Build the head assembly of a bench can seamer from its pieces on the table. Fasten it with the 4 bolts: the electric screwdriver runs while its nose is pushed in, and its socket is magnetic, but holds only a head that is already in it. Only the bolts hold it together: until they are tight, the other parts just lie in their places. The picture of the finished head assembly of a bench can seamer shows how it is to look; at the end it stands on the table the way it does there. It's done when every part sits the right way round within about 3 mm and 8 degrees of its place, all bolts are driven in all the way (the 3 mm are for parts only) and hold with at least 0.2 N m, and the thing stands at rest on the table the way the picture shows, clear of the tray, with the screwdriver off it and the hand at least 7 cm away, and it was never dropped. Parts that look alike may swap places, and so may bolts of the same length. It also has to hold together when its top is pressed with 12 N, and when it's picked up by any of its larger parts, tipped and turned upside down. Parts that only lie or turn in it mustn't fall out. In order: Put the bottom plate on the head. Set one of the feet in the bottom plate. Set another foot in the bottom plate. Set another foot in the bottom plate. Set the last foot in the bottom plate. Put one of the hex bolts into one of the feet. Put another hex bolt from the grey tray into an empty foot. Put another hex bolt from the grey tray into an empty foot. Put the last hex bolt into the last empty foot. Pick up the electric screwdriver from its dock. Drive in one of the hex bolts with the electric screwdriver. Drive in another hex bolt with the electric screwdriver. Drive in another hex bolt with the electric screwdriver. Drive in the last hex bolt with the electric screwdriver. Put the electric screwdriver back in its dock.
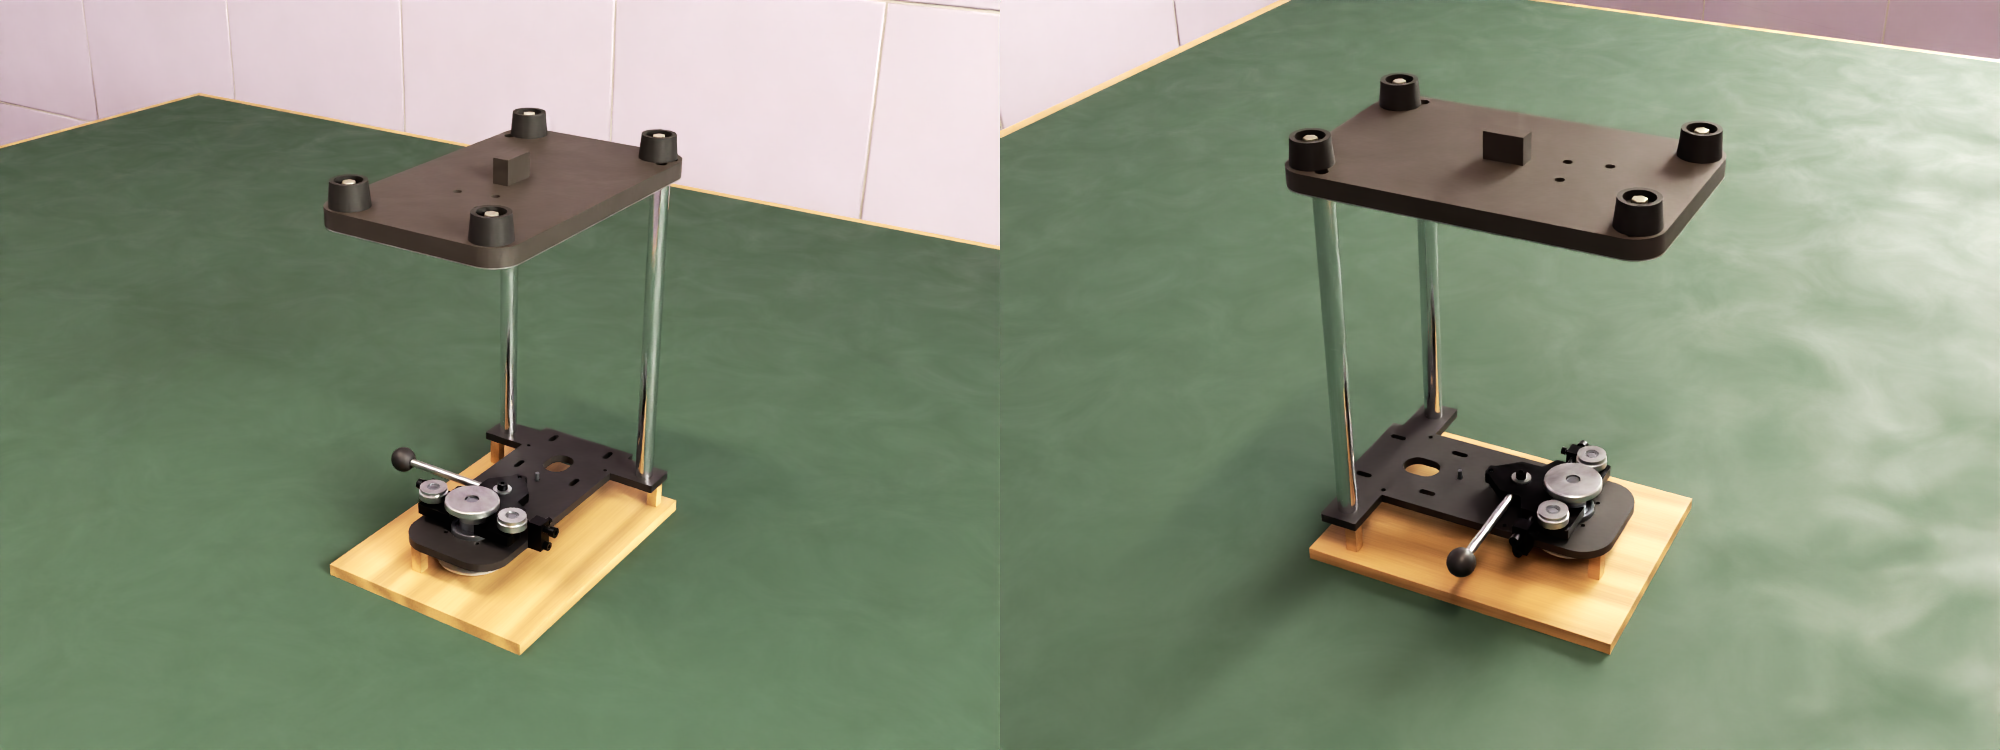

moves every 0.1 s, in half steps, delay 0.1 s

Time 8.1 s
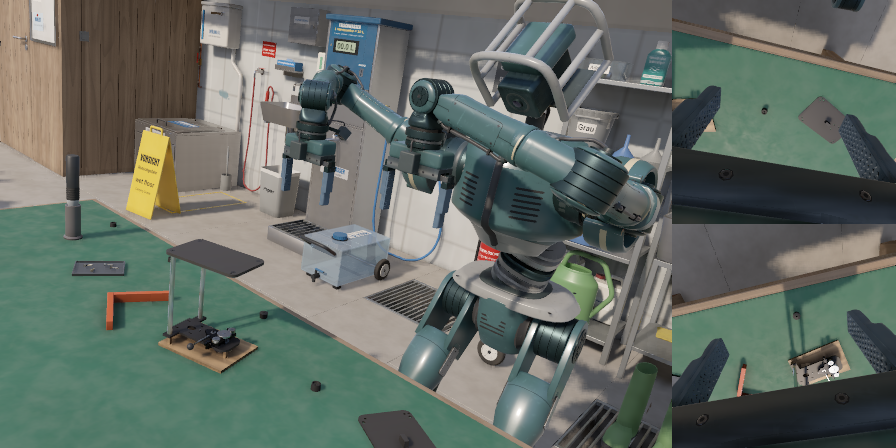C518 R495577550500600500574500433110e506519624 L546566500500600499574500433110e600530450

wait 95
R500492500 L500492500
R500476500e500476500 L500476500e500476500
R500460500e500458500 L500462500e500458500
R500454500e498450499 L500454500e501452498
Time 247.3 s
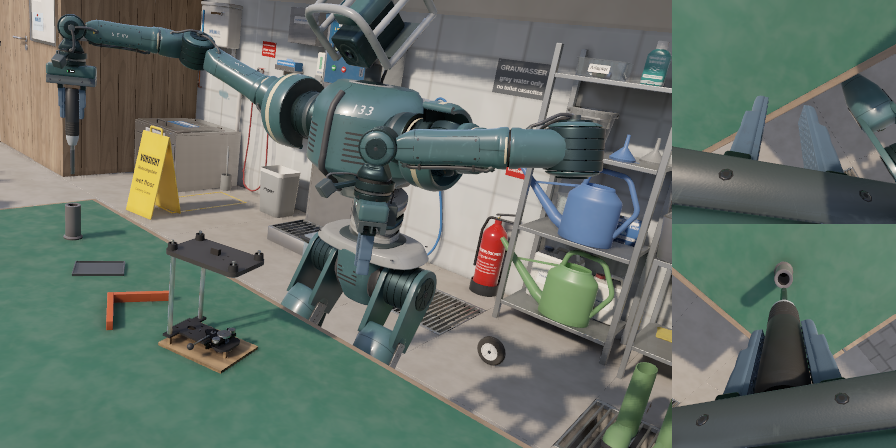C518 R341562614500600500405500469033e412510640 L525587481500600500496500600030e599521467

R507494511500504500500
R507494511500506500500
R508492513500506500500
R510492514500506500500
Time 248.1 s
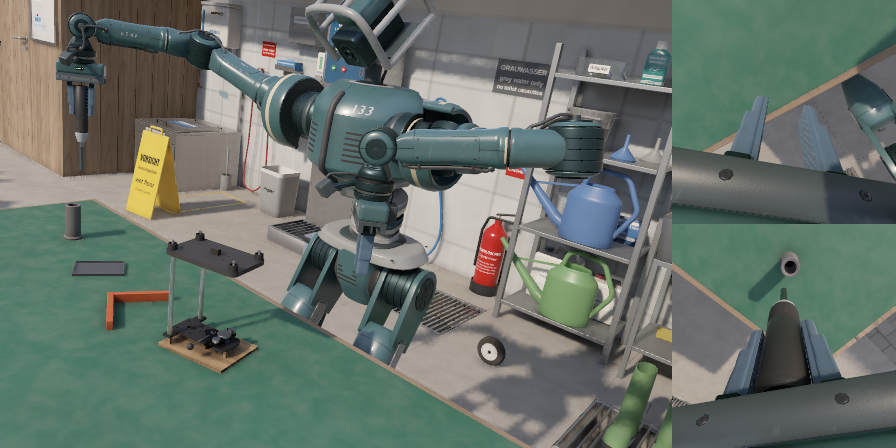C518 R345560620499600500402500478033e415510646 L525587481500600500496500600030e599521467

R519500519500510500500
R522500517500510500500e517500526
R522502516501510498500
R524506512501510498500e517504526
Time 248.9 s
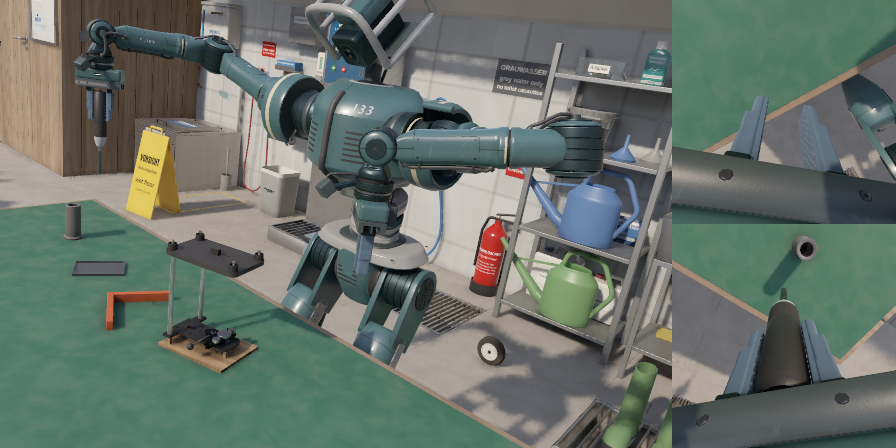C518 R355563626500600500400500493033e422513658 L525587481500600500496500600030e599521467

R538522487500508500500
R547528473500508500500e518514523
R551526460e510530522
R548520455e497548516
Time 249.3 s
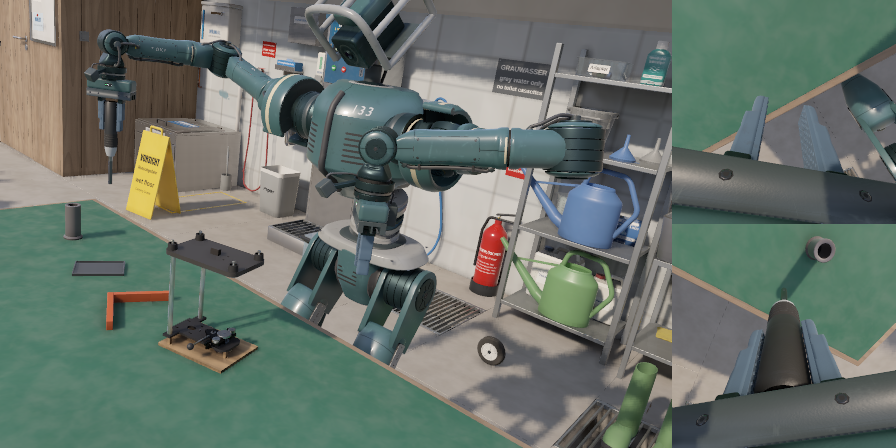C518 R364569622499600500400499499033e426515664 L525587481500600500496500600030e599522467

R540514454499498497500e489556507
R534510454e485556500 L500502500
R532504453500496500500e483550494
R532500452500494500500e482544490
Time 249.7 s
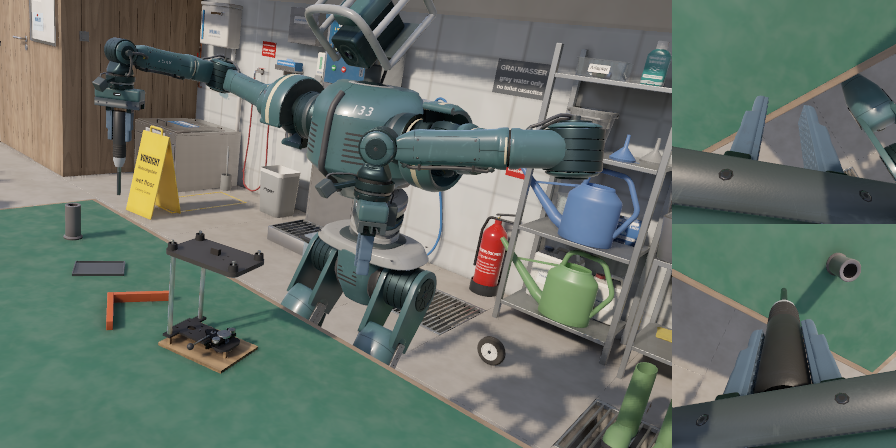C518 R373572612500600500400500498033e424526666 L525587481500600500496500600030e599522467

R534498452500494500500
R535496450500492500500
R535490448500492500500
R535488448499492497500
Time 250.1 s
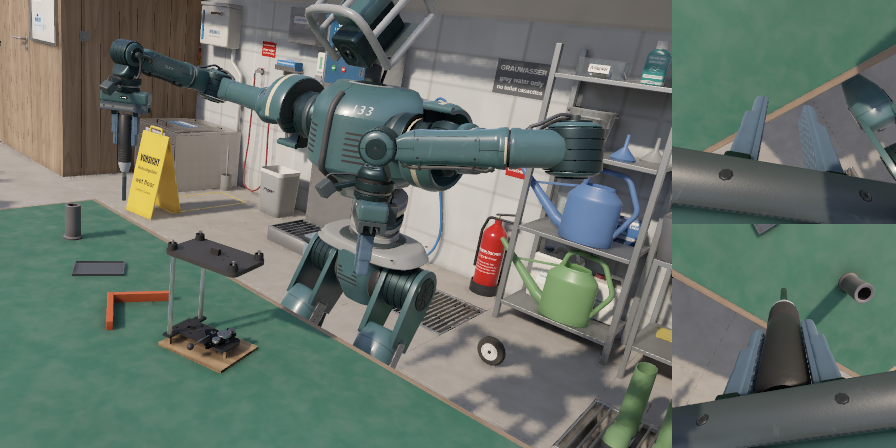C518 R380572601499600500400499492033e421534663 L525587481500600500496500600030e599522467

R535484450498490499500e479514474
R536482453500488500500e481500475 Le500504500
R538480453500490500500
R543472451500488500500e478496470
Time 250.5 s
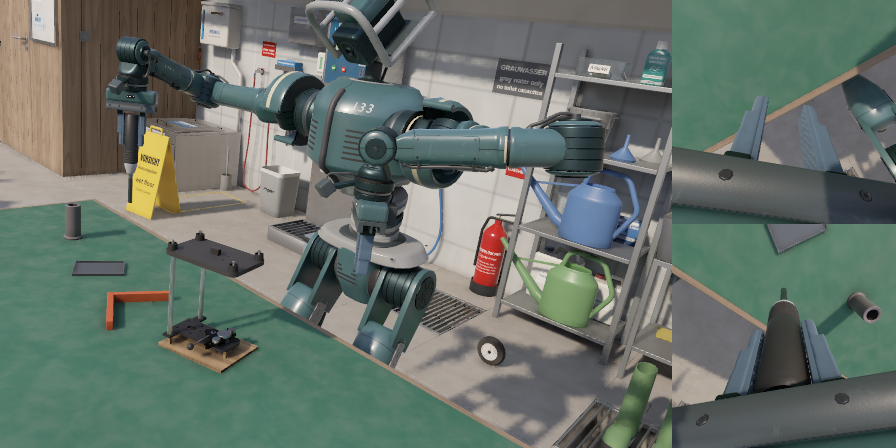C518 R387569592500600500401500486033e416537658 L525587481500600500496500600030e598521467

R541470457500488500500e481486473 Le499500502
R539476464500490500500
R538468466500490500500e486482477
R537468470500492500500 Le500498500
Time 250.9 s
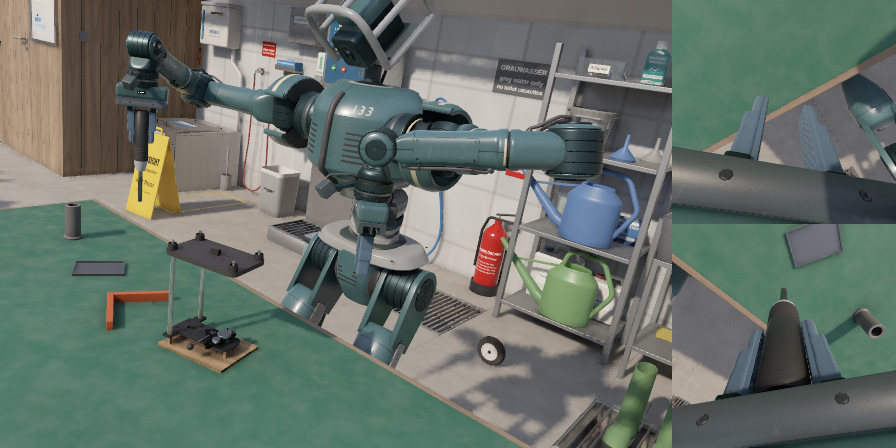C518 R396564582499600500403499477033e412537651 L525587481500600499496501600030e599522467

R535476477498494499500e494478486
R531476481498494499500 Le500504500
R528476484498494499500e499472491
R525482487500494500500
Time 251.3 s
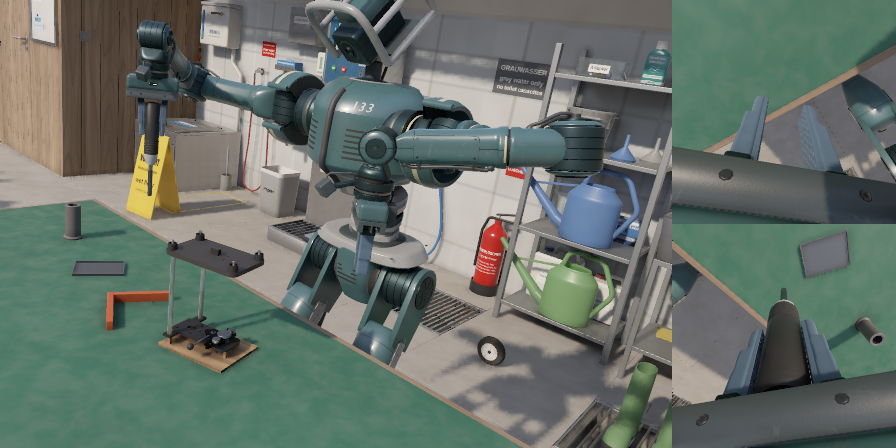C518 R404559578500600500404500472033e410533647 L525587481500600499496501600030e598521467

R522478490e502474494
R523484495500498500500
R518480495500498500500e501484496
R516484497
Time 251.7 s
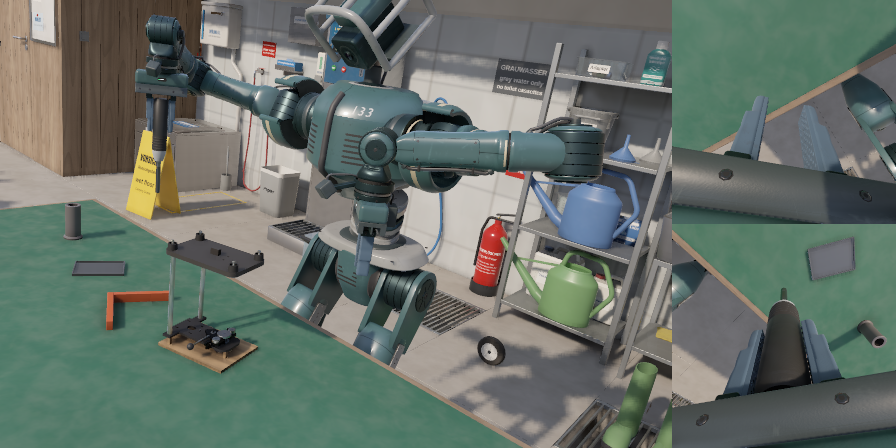C518 R409555576500600500405500470033e410529646 L525587481500600500496500600030e599523467

R513488498e502486501
R511490499
R509490499
R506494500500498500500
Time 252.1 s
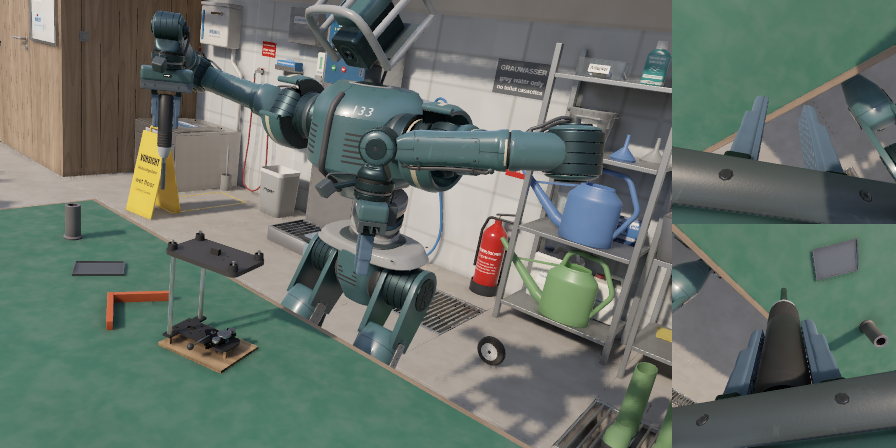C518 R411553576500600500405500470033e410526646 L525587481500600500496500600030e599523467

R503494499
hold
R500498500
hold
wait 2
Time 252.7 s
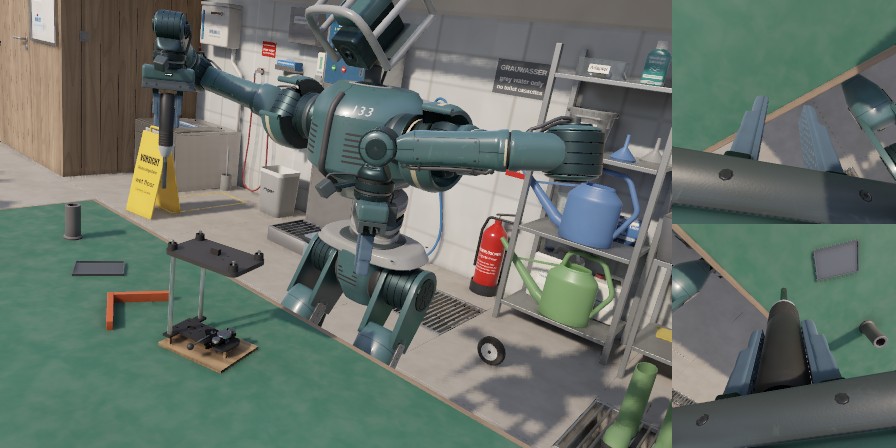C518 R412553576500600500405500469033e410525645 L525587481500600500496500600030e599523467

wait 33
R508496488
R518494470500502500500e493480477
R529492448
R539488431
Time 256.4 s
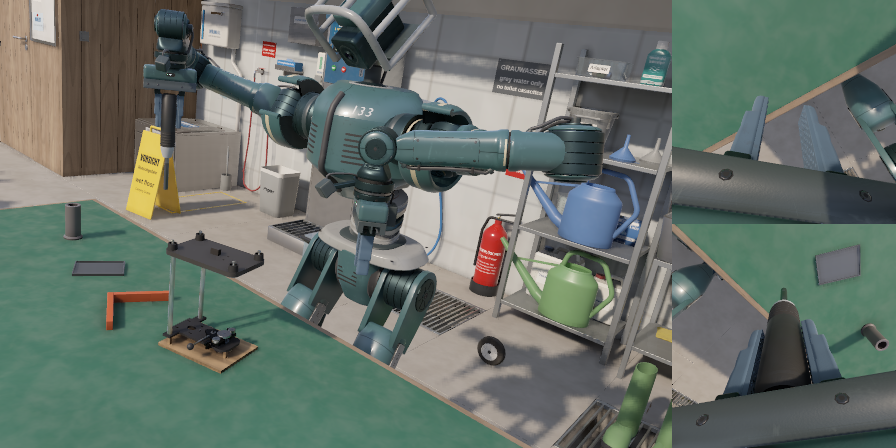C518 R414552571500600500405500470033e409523643 L525587481500600500496501600030e599523467

R547488419
R550488415
R551490413e493458412
R550490409
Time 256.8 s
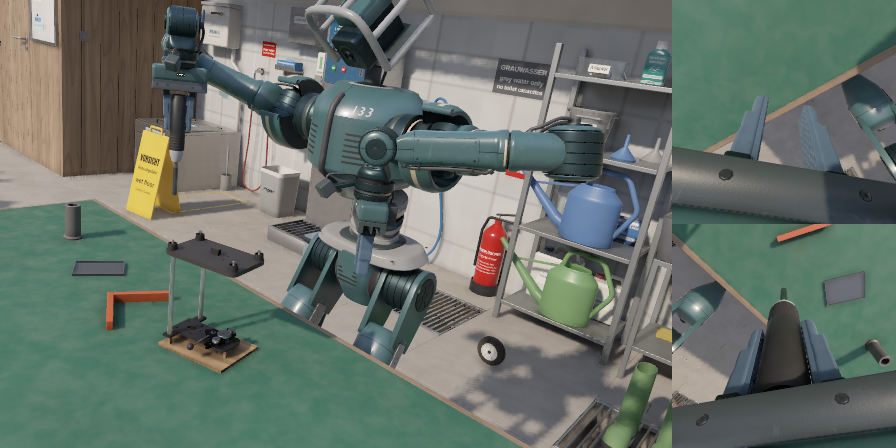C518 R425550554500600500405500470033e406516626 L525587481500600499496501600030e599523467

R548490408
R550488409
R552486412
R552488412e529472409
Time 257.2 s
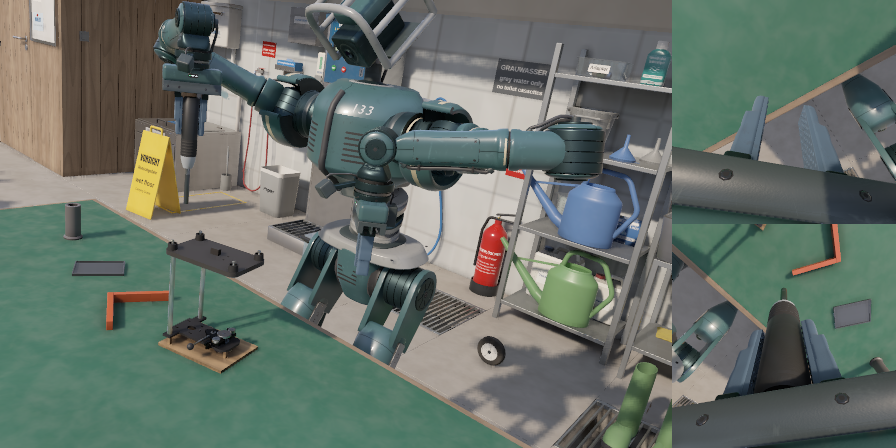C518 R436548534500600501405500470033e407508605 L525587481500600499496501600030e599522467

R545490420
R536492434
R528494452
R520498464
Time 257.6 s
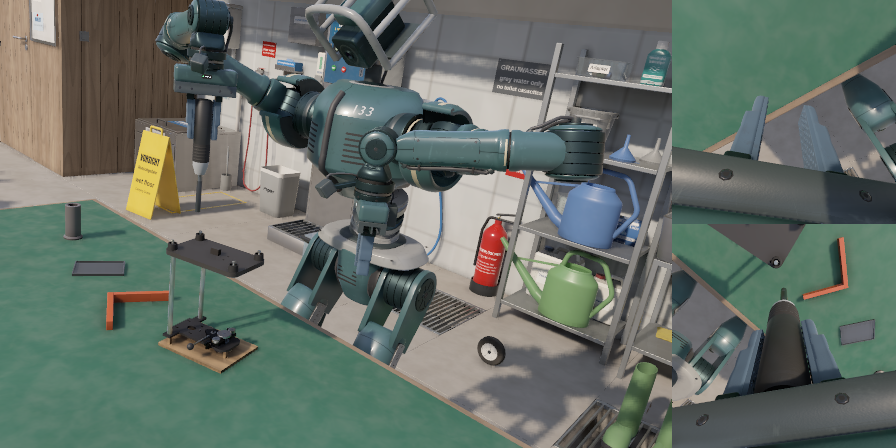C518 R445546518500600501405500470033e414504587 L525587481500600500496500600030e599522467

R512502475
R507506485
R502508494
R501508498
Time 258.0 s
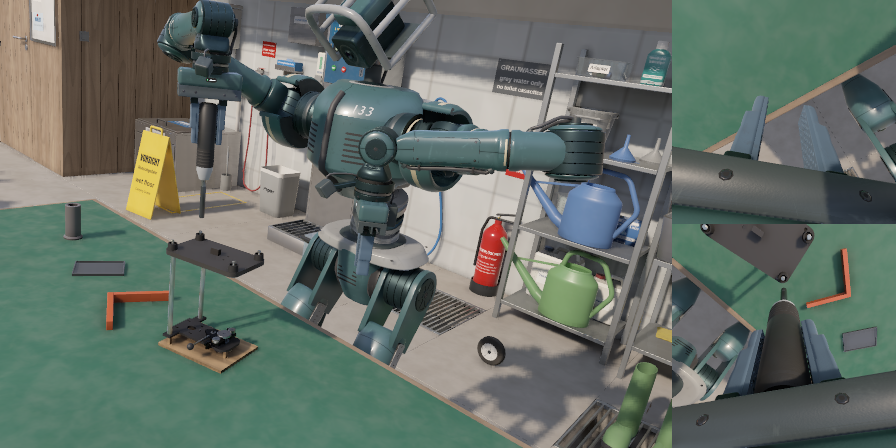C518 R448547514500600500405500470033e417504581 L525587481500600500496500600030e599522467

R500504500
hold
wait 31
R501500498
R502504494
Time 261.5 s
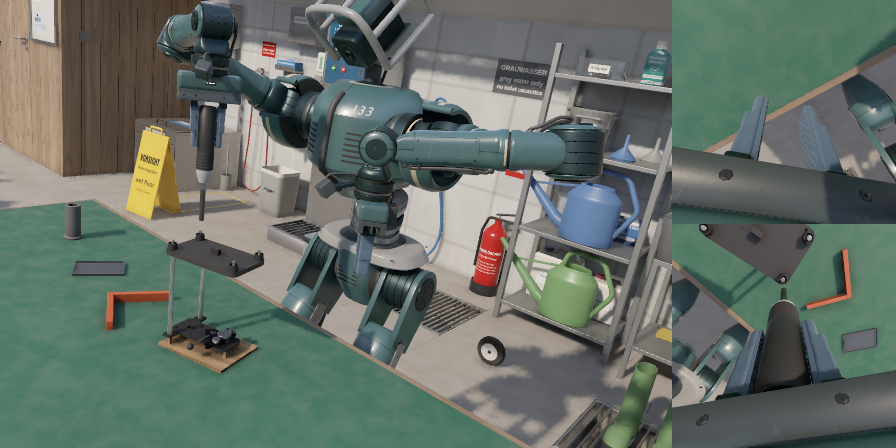C518 R448549513500600500405500470033e416504581 L525587481500600500496500600030e599523467

R502506492
R501506490
R501506490
R503508490
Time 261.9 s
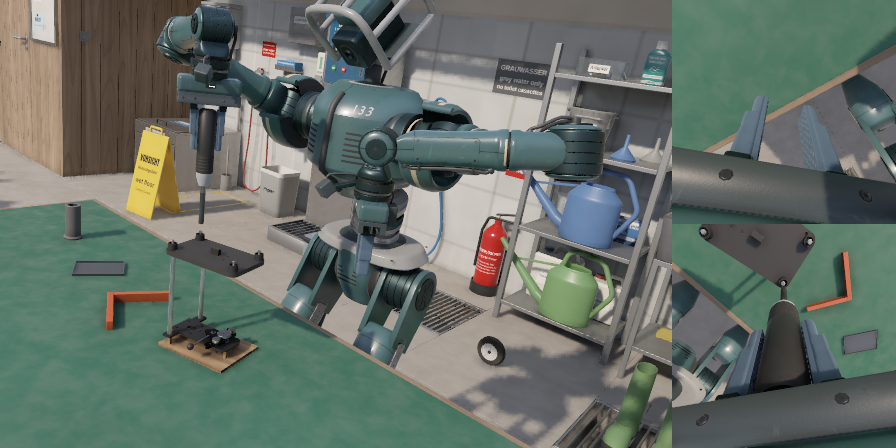C518 R448550512500600500405500470033e417505580 L525587481500600500496500600030e599523467

R502506492
R499504497
R498504499
R500504500
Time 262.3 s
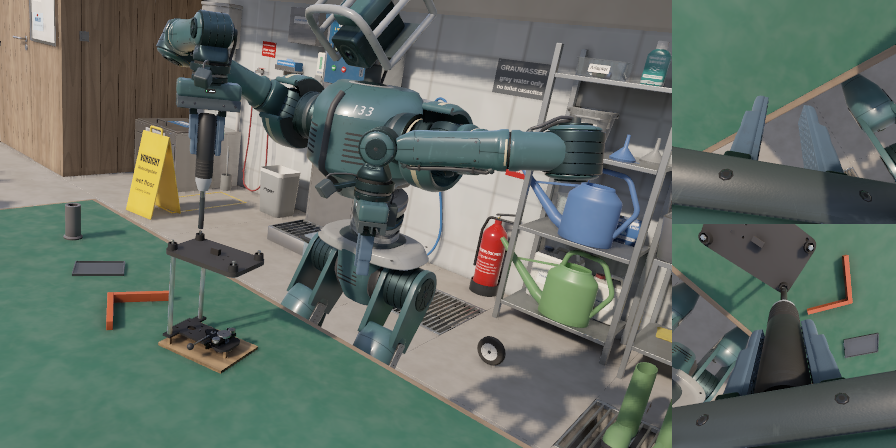C518 R448552510500600500405500469033e417506578 L525587481500600500496500600030e599523467

hold
hold
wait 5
R500500500
R500506500
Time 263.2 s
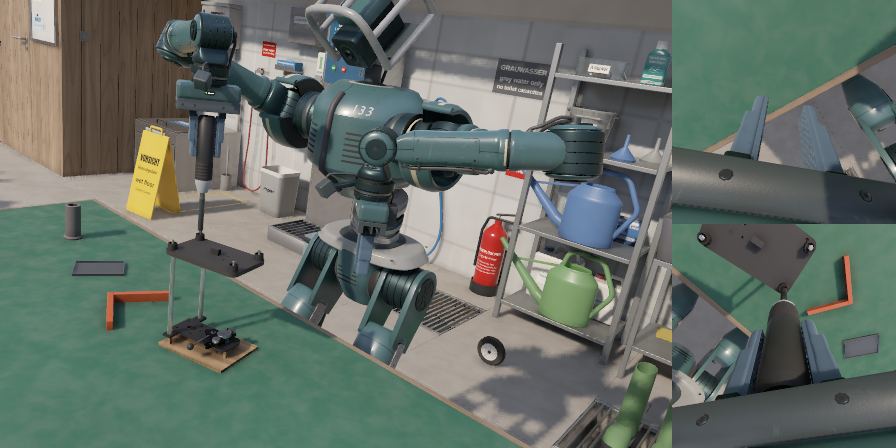C518 R448553510500600500405500470033e417506578 L525587481500600500496500600030e599523467

R500510500
R499512502
R499512502
hold
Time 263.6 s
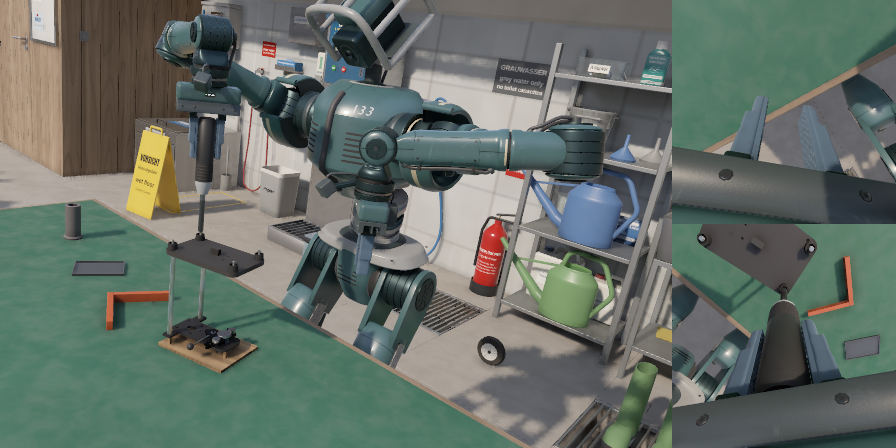C518 R449554510500600500405500470033e416506578 L525587481500600499496501600030e599522467

R499508502
R500508500
hold
R500510500
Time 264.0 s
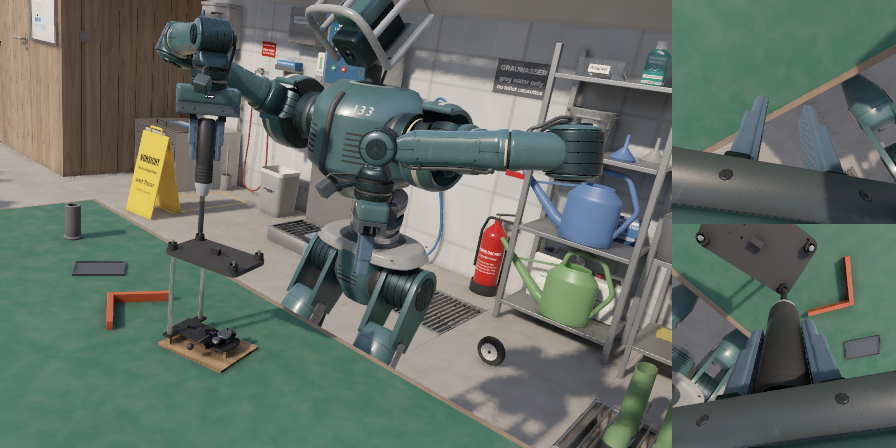C518 R448554510500600500405500470033e416507578 L525587481500600500496500600030e599523467

hold
hold
R500508500
R500510500
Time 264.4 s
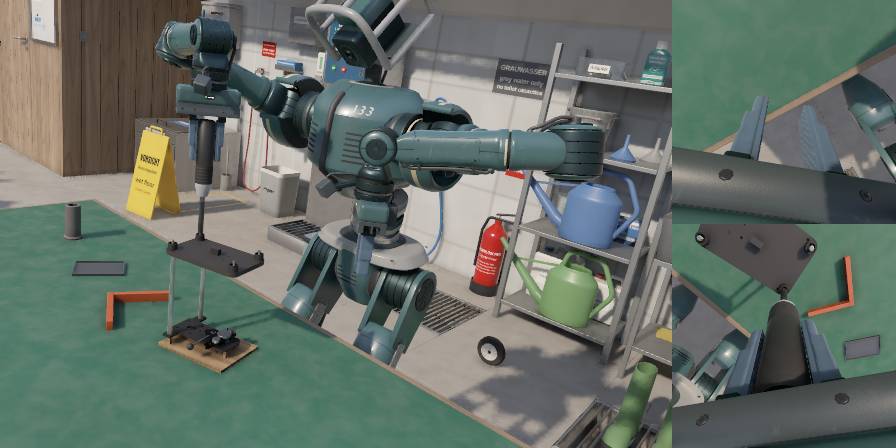C518 R448554510500600500405500470033e416507578 L525587481500600500496500600030e599523467

hold
hold
R500510500
hold
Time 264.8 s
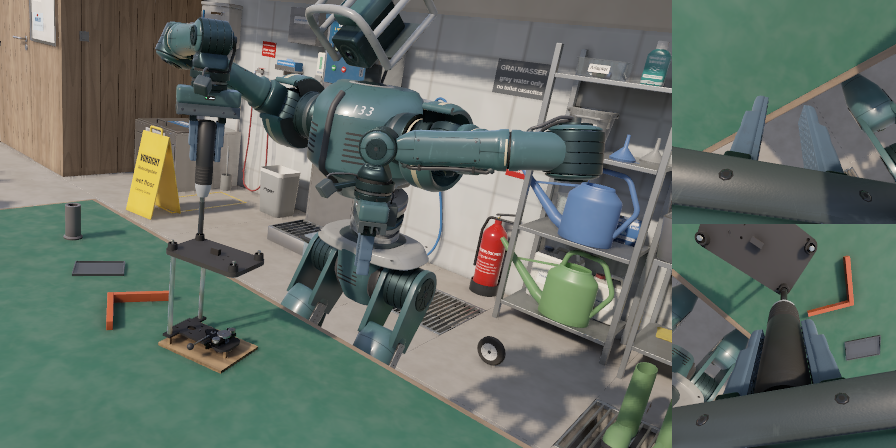C518 R448555510500600500405500470033e416507578 L525587481500600500496501600030e599523467

hold
hold
R500510500
hold
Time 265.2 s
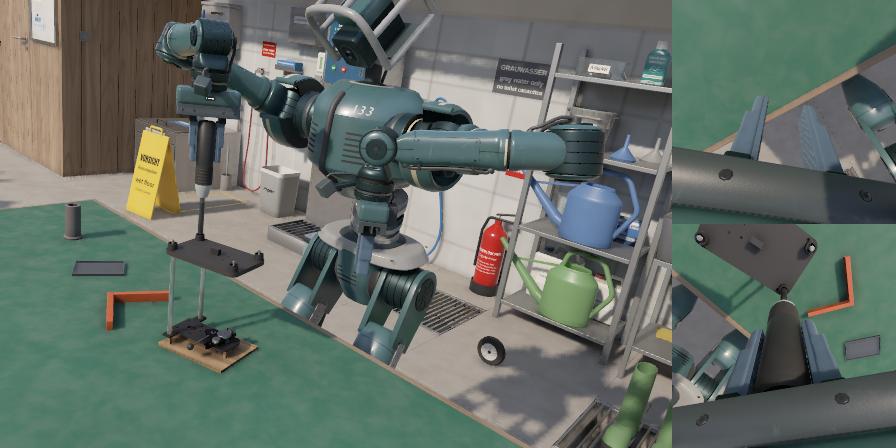C518 R449555510500600500405500470033e416507578 L525587481500600500496501600030e599523467

hold
R500510500
hold
hold
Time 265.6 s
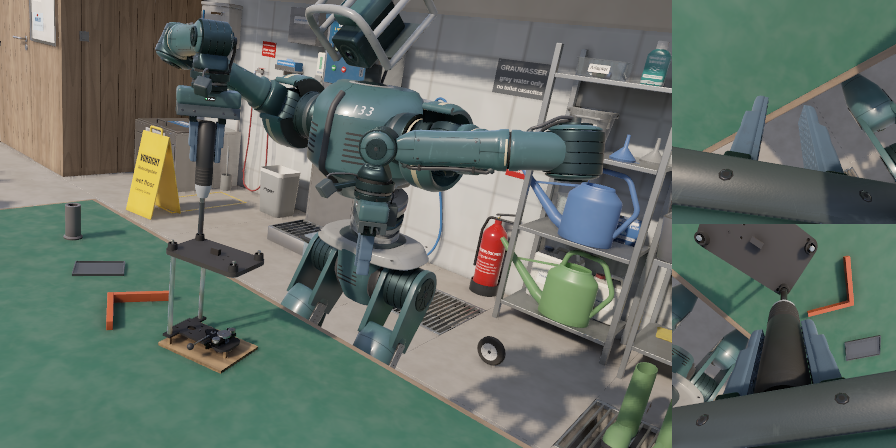C518 R449555510500600500405500470033e416507578 L525587481500600500496501600030e599523467

hold
hold
hold
hold
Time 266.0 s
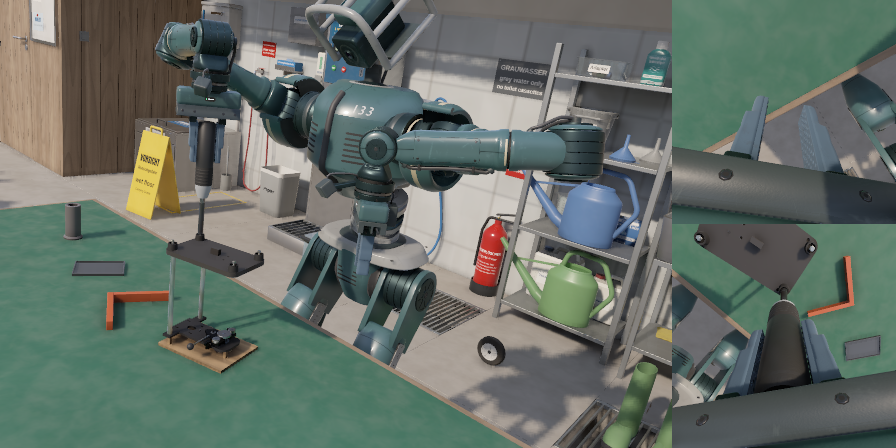C518 R449555510500600500405500470033e416507578 L525587481500600500496500600030e599523467

hold
hold
R500510500
hold
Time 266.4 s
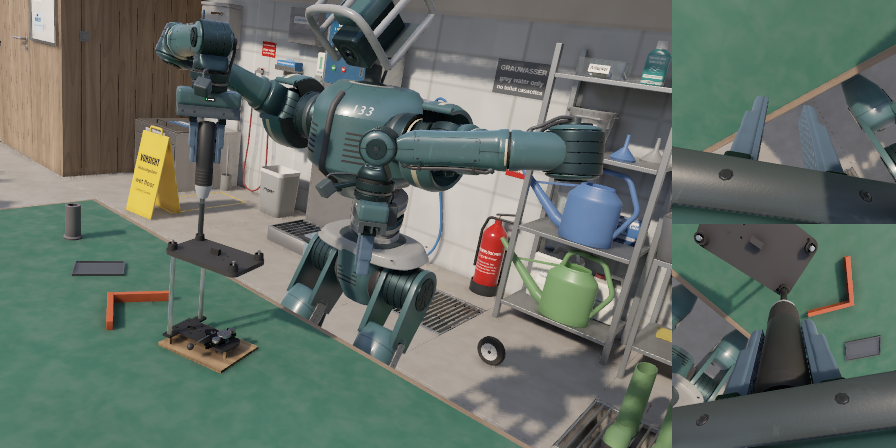C518 R449555510500600500405500470033e416507578 L525587481500600500496500600030e599523467

hold
R500510500
hold
hold
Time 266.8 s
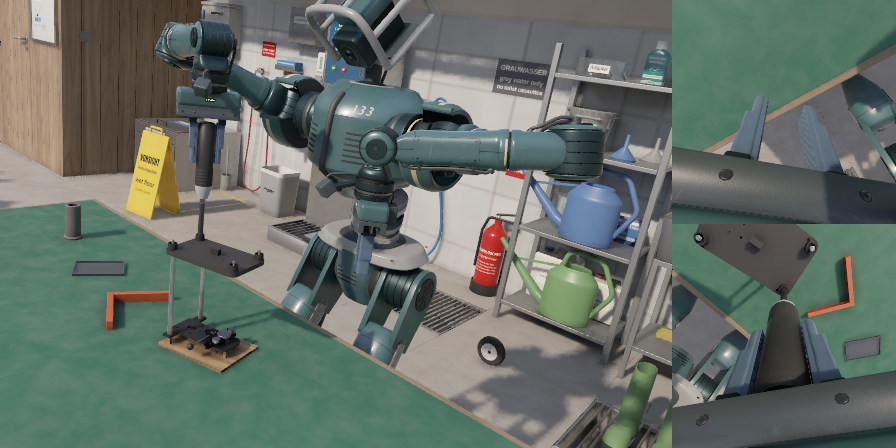C518 R449556510500600500405500470033e416507578 L525587481500600500496501600030e599523467

R498510499
hold
hold
R500510500
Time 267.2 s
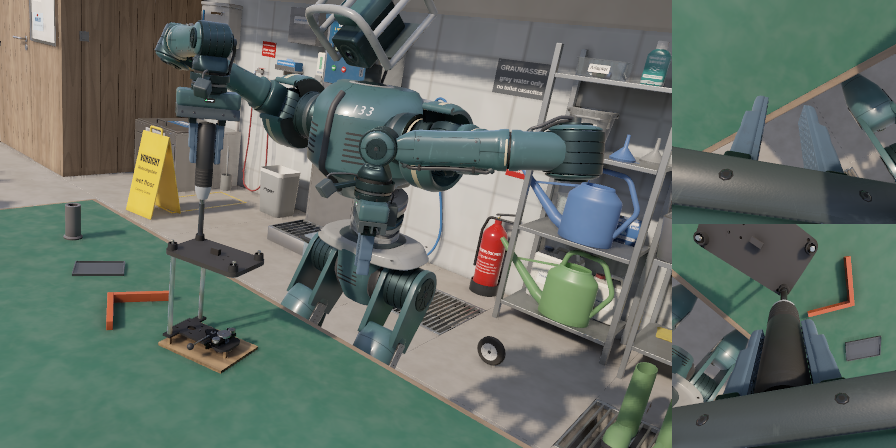C518 R448556510500600500405500469033e416508578 L525587481500600500496501600030e599523467

hold
hold
hold
R500510500
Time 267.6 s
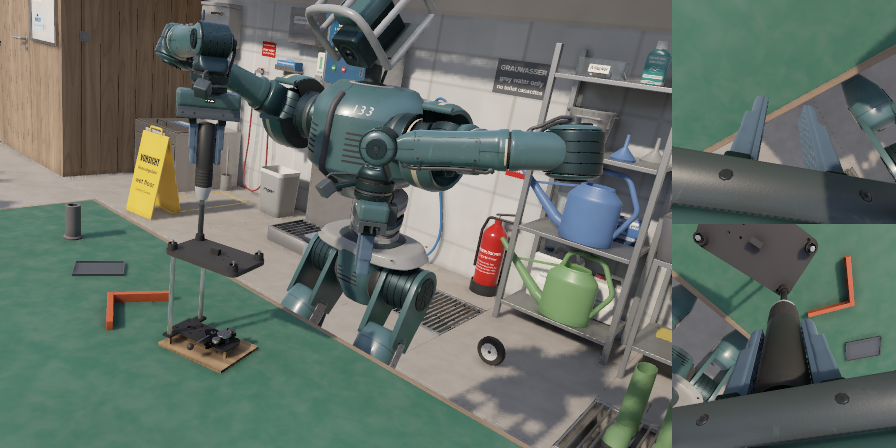C518 R449556510500600500405500470033e416508578 L525587481500600500496501600030e599523467

hold
hold
hold
R500510500
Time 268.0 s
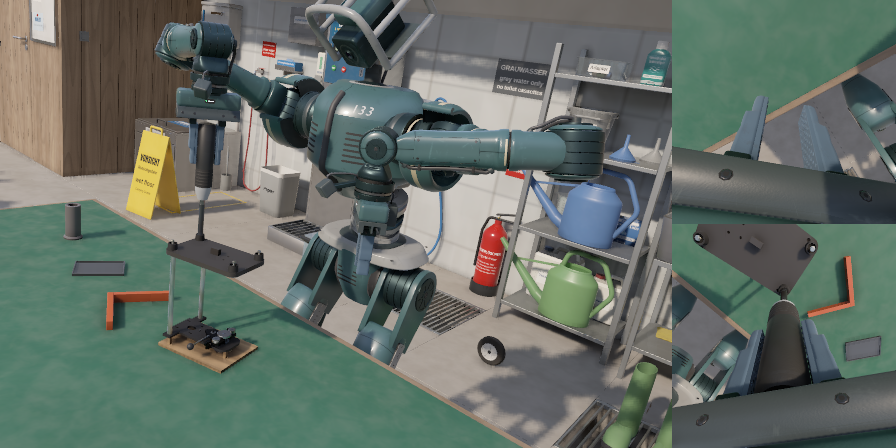C518 R449556510500600500405500470033e416508578 L525587481500600500496501600030e599523467

hold
hold
R498510499
R498510499500500500500
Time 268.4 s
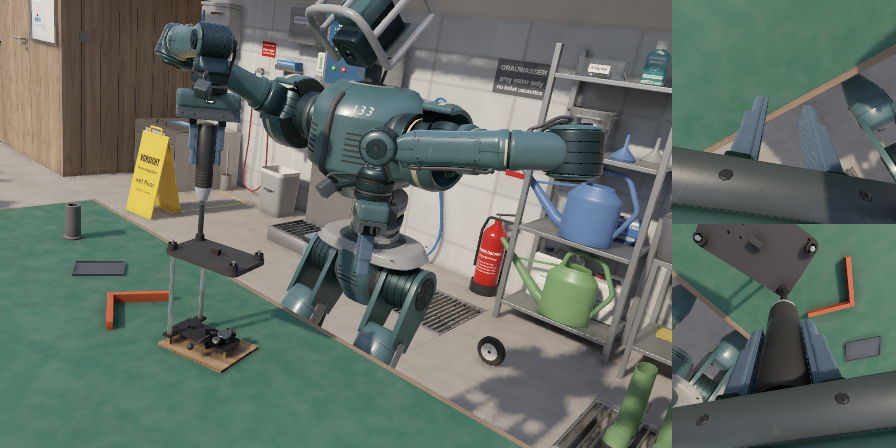C518 R449556510500600500405500469033e416508578 L525587481500600500496501600030e599523467

hold
hold
R500510500
hold
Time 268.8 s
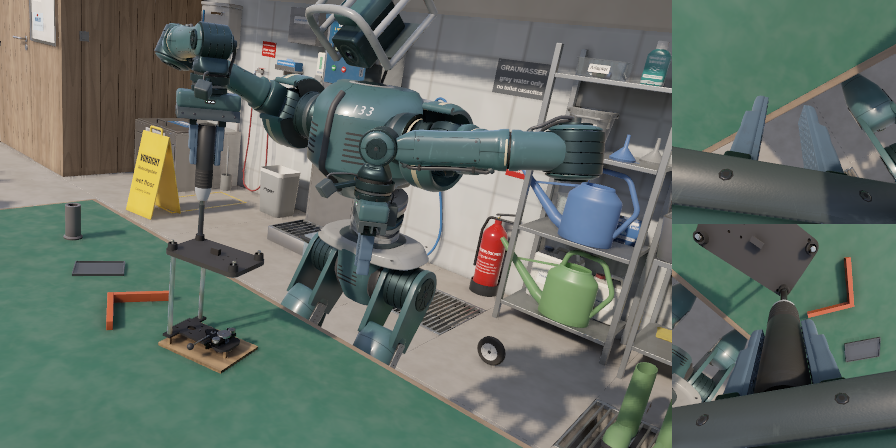C518 R449556510500600500405500469033e416508578 L525587481500600499496501600030e599523467

hold
R498510499
hold
hold
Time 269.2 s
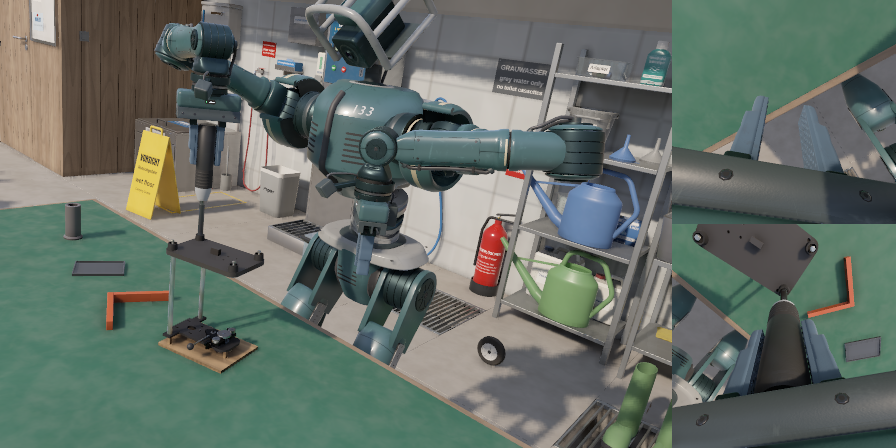C518 R449556510500600500405500469033e416508578 L525587481500600499496501600030e599523467

hold
hold
hold
hold
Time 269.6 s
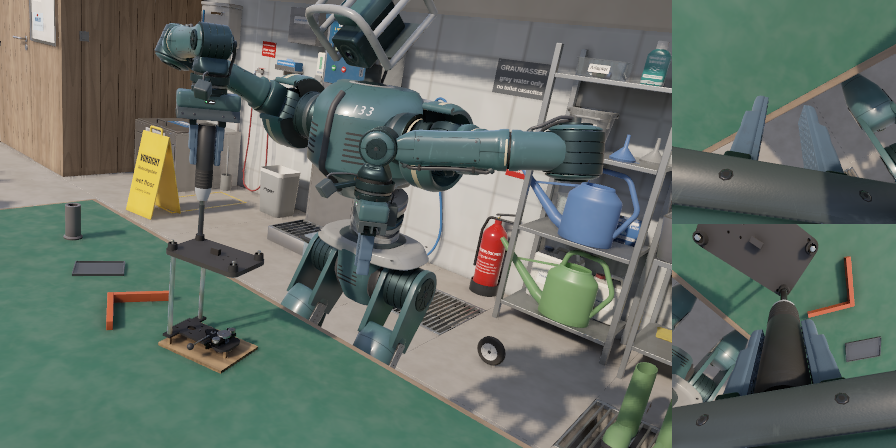C518 R449556510500600500405500469033e416508578 L525587481500600499496501600030e599523467

hold
hold
hold
hold
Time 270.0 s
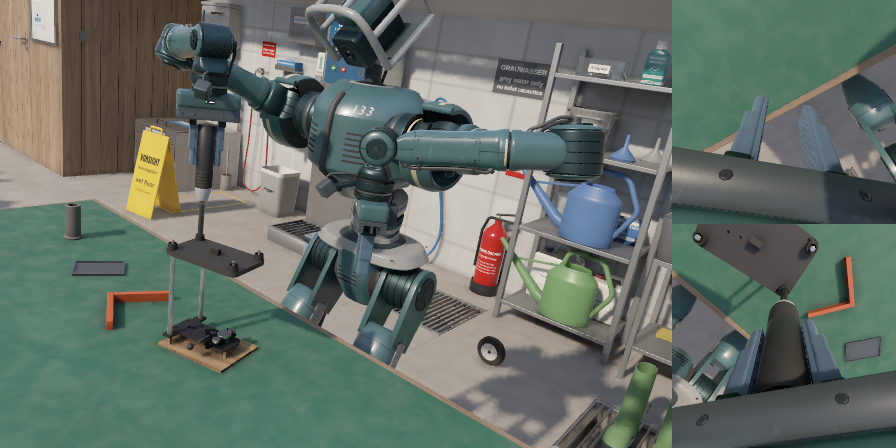C518 R449556510500600500405500469033e416508578 L525587481500600499496501600030e599523467

hold
hold
hold
hold
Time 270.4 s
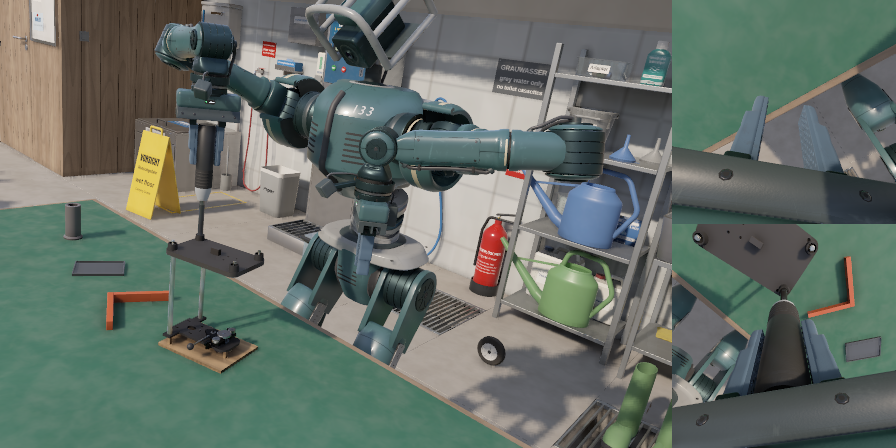C518 R449556510500600500405500469033e416508578 L525587481500600499496501600030e599523467

hold
hold
hold
hold
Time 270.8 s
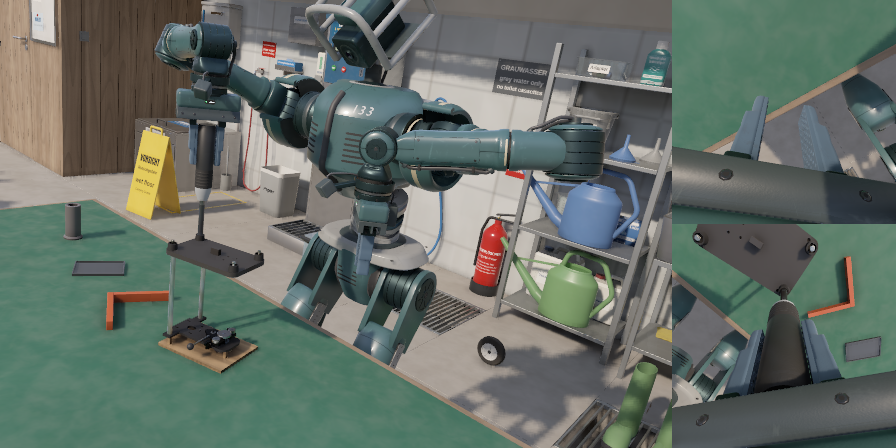C518 R449556510500600500405500469033e416508578 L525587481500600499496501600030e599523467

hold
hold
hold
hold
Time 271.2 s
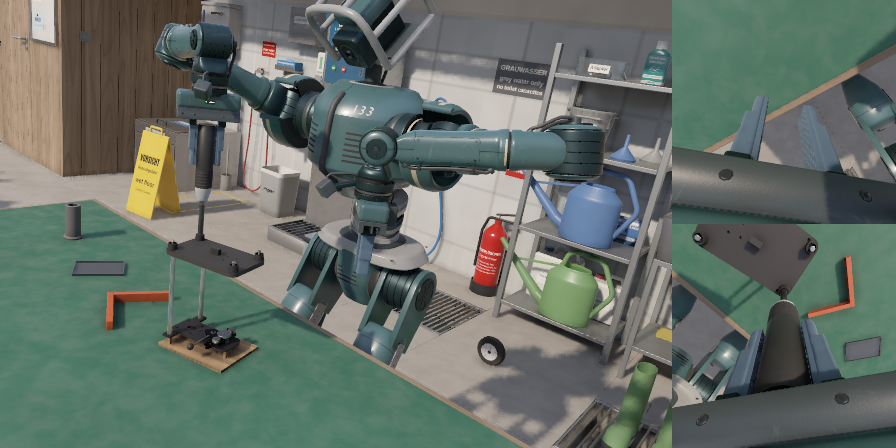C518 R449556510500600500405500469033e416508578 L525587481500600499496501600030e599523467

hold
hold
hold
hold
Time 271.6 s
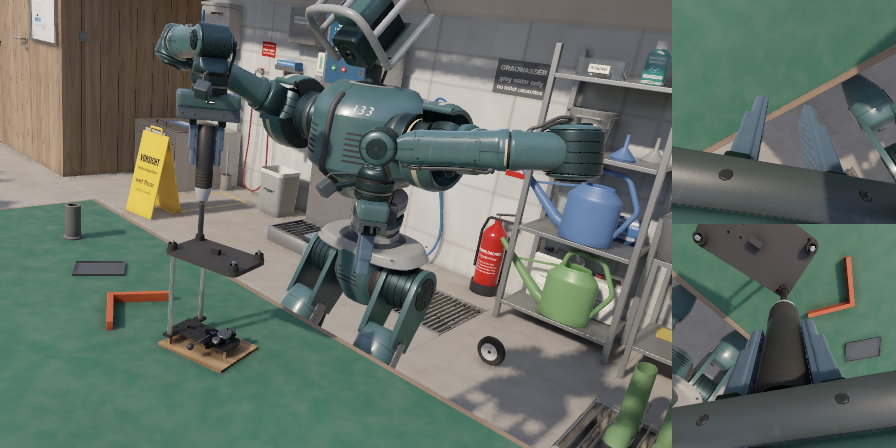C518 R449556510500600500405500469033e416508578 L525587481500600499496501600030e599523467

hold
hold
hold
hold
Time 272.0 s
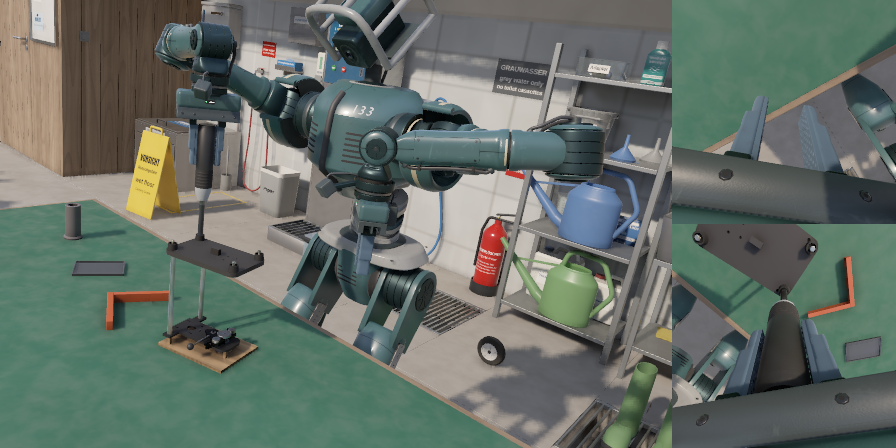C518 R449556510500600500405500469033e416508578 L525587481500600499496501600030e599523467

hold
hold
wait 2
R498504499
R498494499
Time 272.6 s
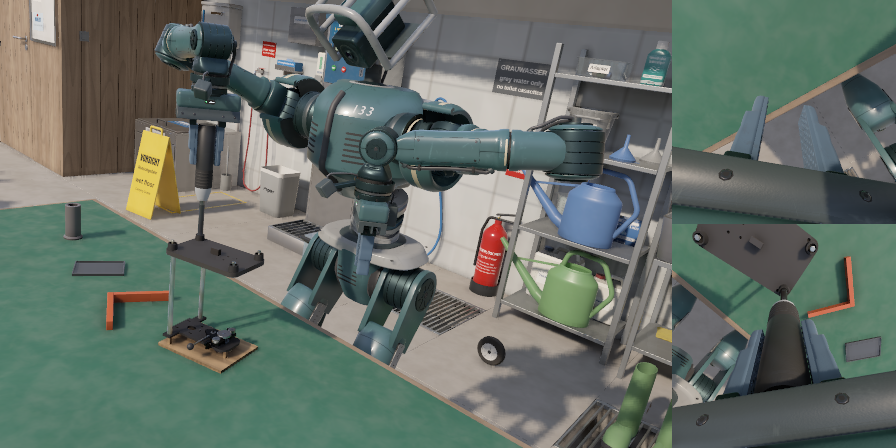C518 R449556510500600500405500469033e416508578 L525587481500600499496501600030e599523467

R501478496
R505464491
R523456467
R547468439
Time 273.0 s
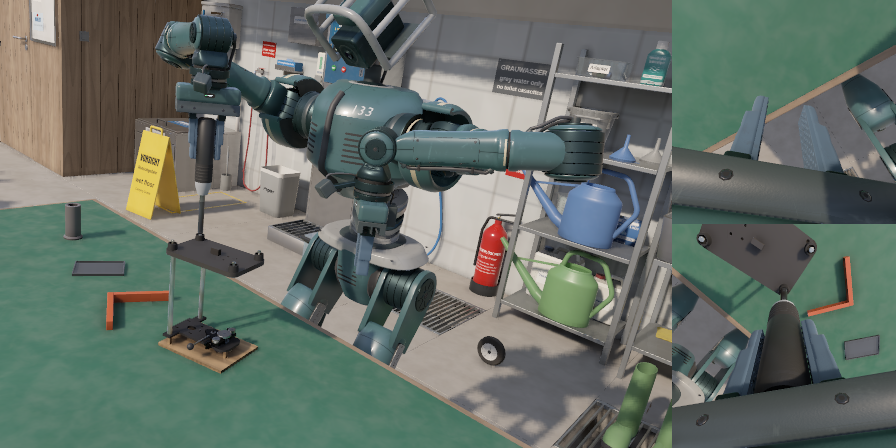C518 R449552509500600500405500469033e417506577 L525587481500600500496500600030e599523467

R560482416
R562488413
R555492421
R549494434
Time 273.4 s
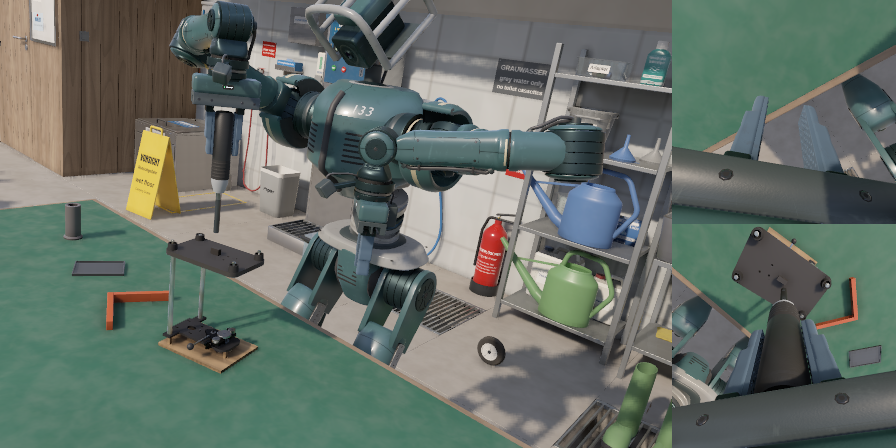C518 R460547494500600501405500469033e430504562 L525587481500600500496500600030e599522467

R537498449
R525502462
R514504475
R509506486
